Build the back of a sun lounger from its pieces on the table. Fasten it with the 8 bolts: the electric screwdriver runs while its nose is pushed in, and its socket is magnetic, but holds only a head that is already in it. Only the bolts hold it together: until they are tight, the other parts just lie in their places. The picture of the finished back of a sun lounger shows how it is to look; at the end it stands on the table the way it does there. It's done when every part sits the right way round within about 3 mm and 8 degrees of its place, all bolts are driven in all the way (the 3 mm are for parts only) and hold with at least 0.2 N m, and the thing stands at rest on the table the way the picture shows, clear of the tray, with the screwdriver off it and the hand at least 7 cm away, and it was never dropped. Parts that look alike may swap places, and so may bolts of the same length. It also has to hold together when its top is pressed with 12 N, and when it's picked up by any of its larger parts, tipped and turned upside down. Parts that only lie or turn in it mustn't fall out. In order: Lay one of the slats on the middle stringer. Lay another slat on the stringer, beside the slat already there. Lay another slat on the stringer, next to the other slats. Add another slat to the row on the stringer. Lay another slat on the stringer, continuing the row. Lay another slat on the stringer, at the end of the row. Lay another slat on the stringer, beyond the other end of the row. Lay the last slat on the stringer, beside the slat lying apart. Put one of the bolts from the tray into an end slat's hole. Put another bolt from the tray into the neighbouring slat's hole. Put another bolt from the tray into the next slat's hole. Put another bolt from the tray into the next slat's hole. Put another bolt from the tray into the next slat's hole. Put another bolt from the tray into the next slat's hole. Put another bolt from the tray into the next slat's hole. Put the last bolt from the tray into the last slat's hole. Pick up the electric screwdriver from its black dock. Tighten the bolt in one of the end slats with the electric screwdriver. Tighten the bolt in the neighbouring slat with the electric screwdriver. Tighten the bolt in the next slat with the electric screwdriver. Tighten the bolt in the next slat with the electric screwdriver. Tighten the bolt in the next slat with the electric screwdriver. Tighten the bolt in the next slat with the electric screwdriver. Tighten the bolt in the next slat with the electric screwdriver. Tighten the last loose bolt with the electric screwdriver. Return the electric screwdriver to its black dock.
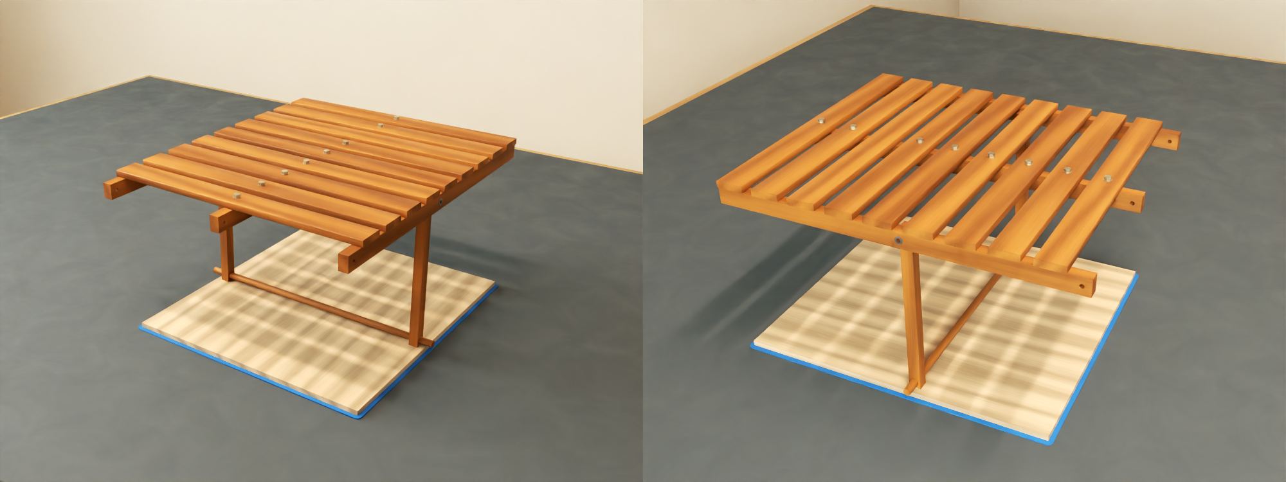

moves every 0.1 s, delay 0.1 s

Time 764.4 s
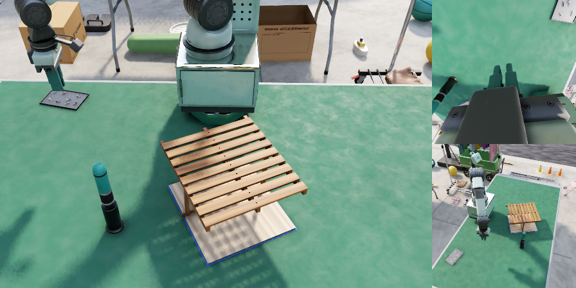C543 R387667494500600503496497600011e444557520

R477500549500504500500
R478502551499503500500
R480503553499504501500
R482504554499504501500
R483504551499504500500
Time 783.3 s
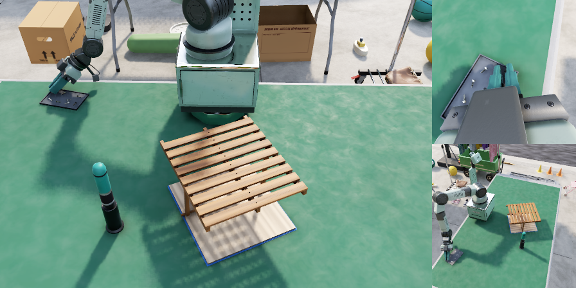C543 R348722564428564473465500594011e420609591

hold
R500500500
hold
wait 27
R500499500
R501496500
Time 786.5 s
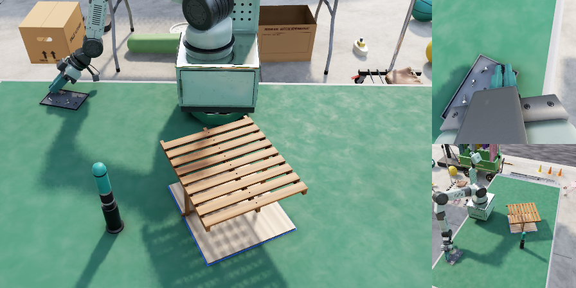C543 R348722564428564473465500594006e420609591

R501491498
R502483493
R503475486
R505469477500500498500
R506467469501499497500
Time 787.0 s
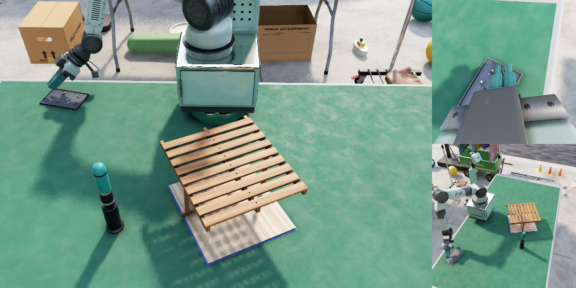C543 R349715561428564474465500594006e421603589

R508467460502499495500
R510473457502500494500
R510476454502500494500
R511479453502499494500
R513480452503499493500
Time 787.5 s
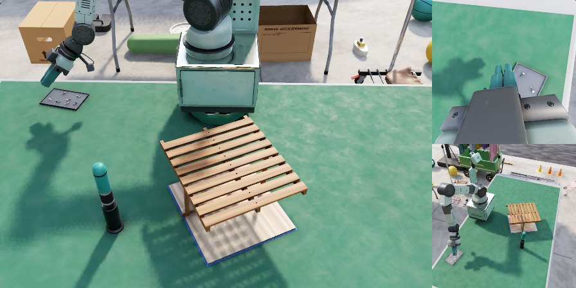C543 R354700541434571475465500594006e421583569

R516481452503499493500
R517482454503500493500
R519483453502500493500
R520483451502499493500
R522484451503499493500
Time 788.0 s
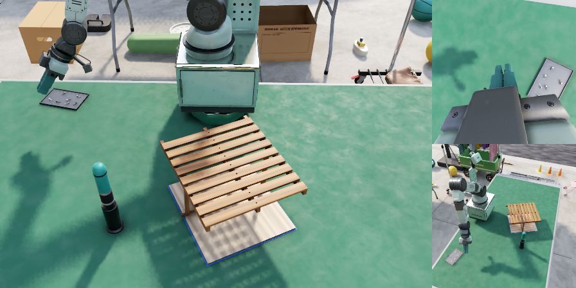C543 R363690516443579478464500593006e426569543

R523484451503499493500
R524485454503499493500
R526485456503499493500
R528485458503500493500
R528486458503500493500
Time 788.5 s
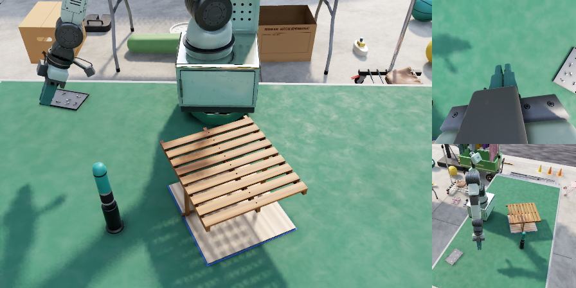C543 R377681489455588482462500592006e443559515

R529487457503499493500
R530487457503499493500
R530488458503499494500
R530488458503499494500
R532489458503500493500
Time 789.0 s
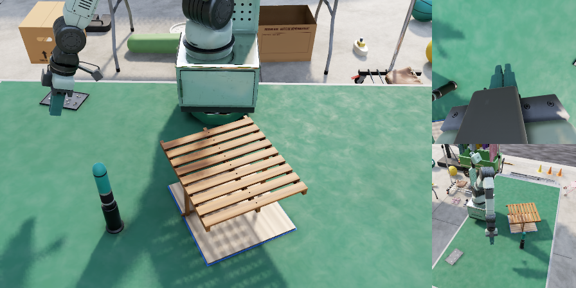C543 R391675469465593486461500592006e458557500

R535489461503500493500
R538489462502499493500
R538488465502499493500
R538489467503499493500
R539490466503499493500
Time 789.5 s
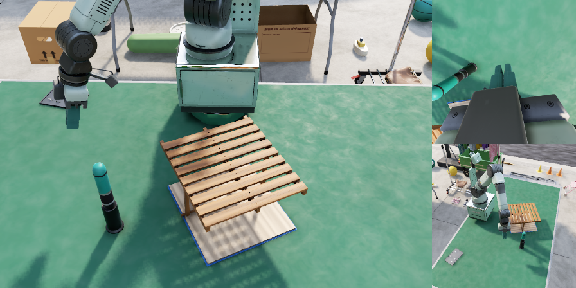C543 R410668449477597490460500592006e472558491

R541491466503499493500
R542491468503500493500
R544492470503500493500
R547491469503499493500
R546491469503499493500
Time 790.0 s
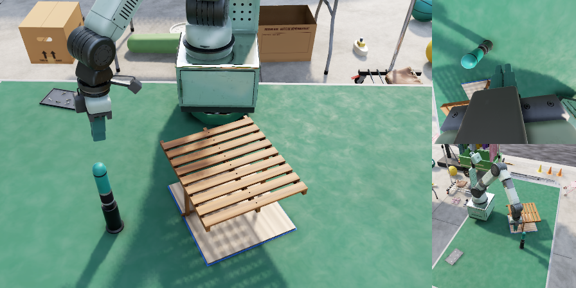C543 R431663432489599495460500592006e482559486

R544492470502499493500
R545494472502499493500
R547495474503499494500
R548495476503500493500
R550497477503500493500
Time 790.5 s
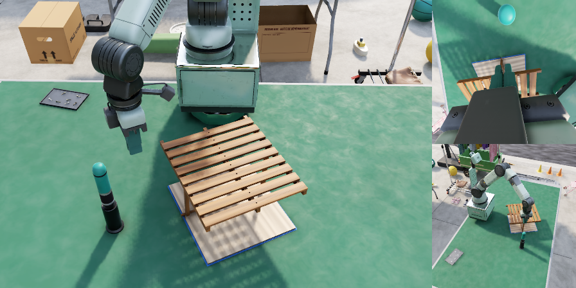C543 R456660417501600500458500591006e489563480

R548499479503499493500
R552501480503499493500e516512487
R551504483503500493500
R551507485503500493500
R550509485503499493500
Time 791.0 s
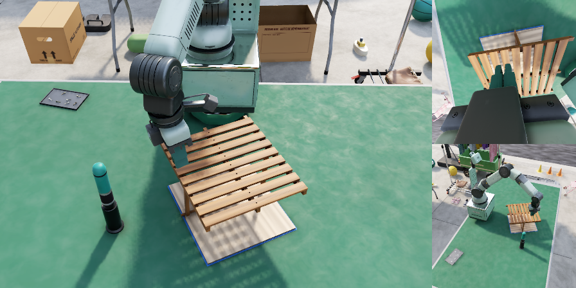C543 R482659407513599506457500591006e496568474

R551511486503499493500
R547515488502500494500
R546523490502500494500
R538528493502499495500
R530530495
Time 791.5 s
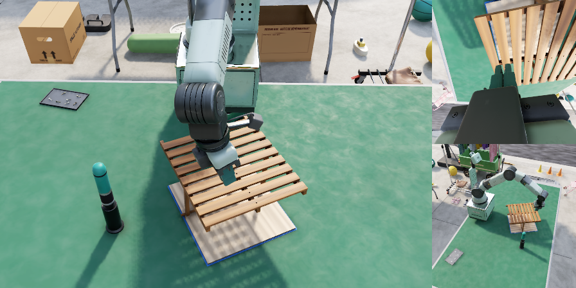C543 R510668400525596512457500590006e504580466

R520527496500500498500
R512521497
R506514498500500499500
R503507499
hold
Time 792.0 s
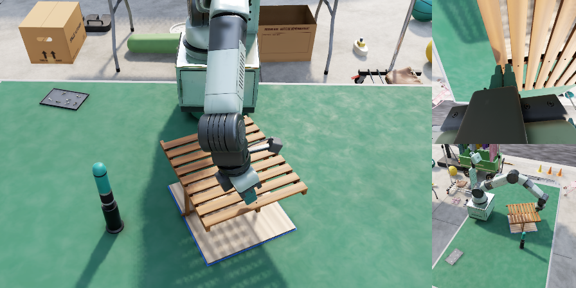C543 R518679398528595513456500590006e506585463

hold
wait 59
R501501500
R502501500
R503502500500500501500
R504504501
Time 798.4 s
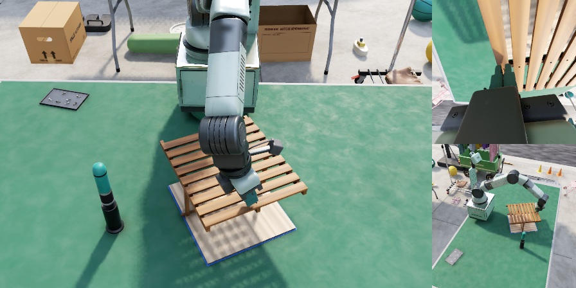C543 R518680398528595513456500590006e506586462

R504505502499500501500
R503504501
R502502500
R500502500
R500502500
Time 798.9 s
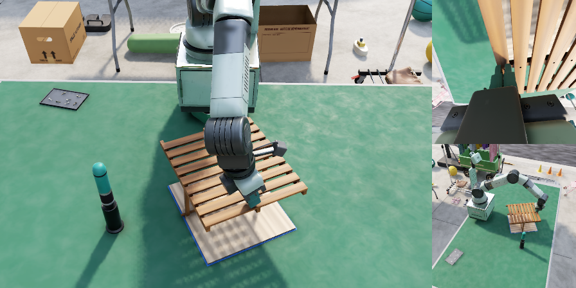C543 R520682399526596512456501590006e507586462

R500502500
R501502500
R500502500
R500502500
R500502500
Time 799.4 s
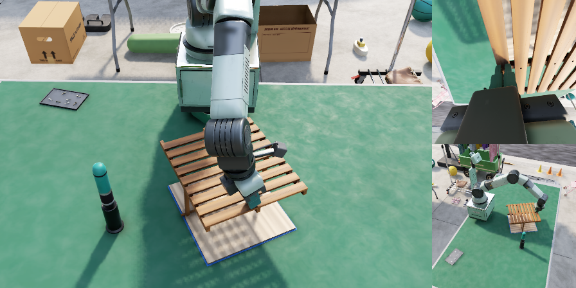C543 R520683398527596512456501590006e507586462

hold
hold
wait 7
R500500500500500500514
R500500500500500500505
hold
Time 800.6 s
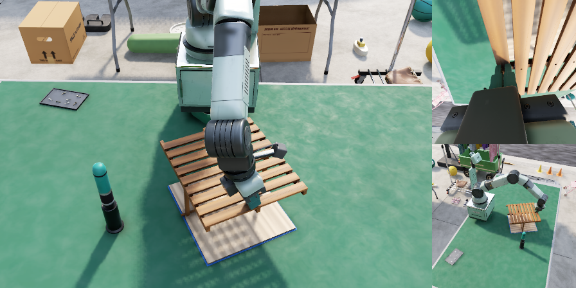C543 R520683398527596512456501590007e507587462

hold
hold
hold
hold
hold
hold
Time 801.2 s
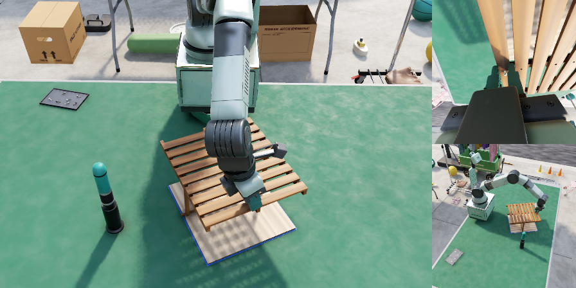C543 R520683398527596512456501590011e507587462

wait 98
R499498500
R499495500
R495490501500500501500
R490485503
R480481507500500502500
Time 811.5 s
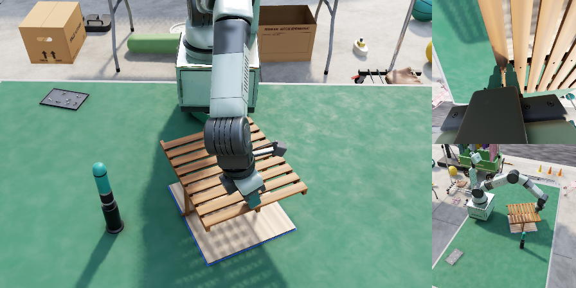C543 R519681399526596512456501590011e507585463

R470480509499500503500
R460483512498500504500
R453489515497500505500
R450494517497500507500
R449498518497500508500
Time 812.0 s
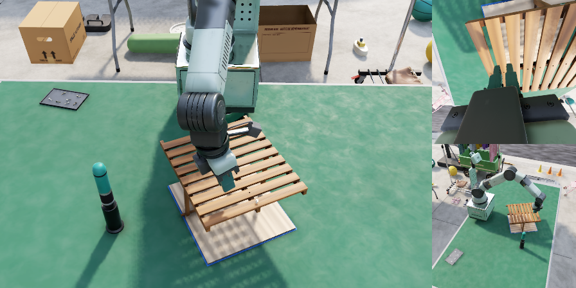C543 R502672404521597509456501590011e502575469

R450501519496500508500
R450503521496500508500
R452504523497500508500
R454504523497500508500
R455504525496500508500
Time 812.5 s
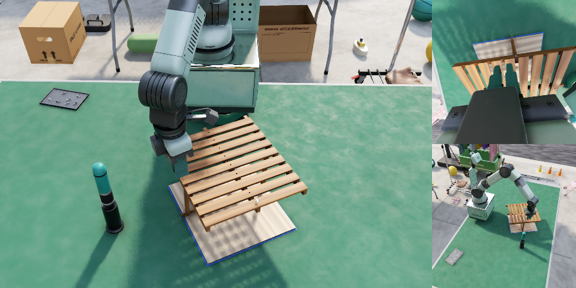C543 R476673414507600503456501590011e495568475

R455505528496500508500
R456506529497500508500
R455508530497499509500
R456510531496499508500
R460510531496498508500
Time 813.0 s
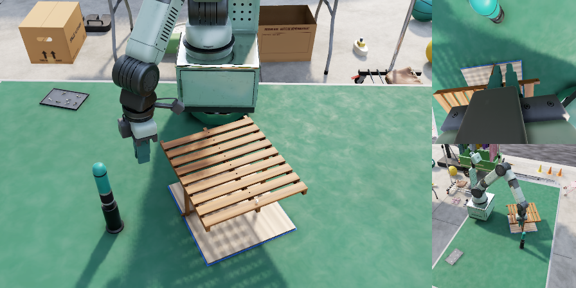C543 R452676429492600496456500590011e489562481

R460510534496497508500
R461510535496495508500
R460510536496495508500
R461511536496495508500
R463511536496495507500
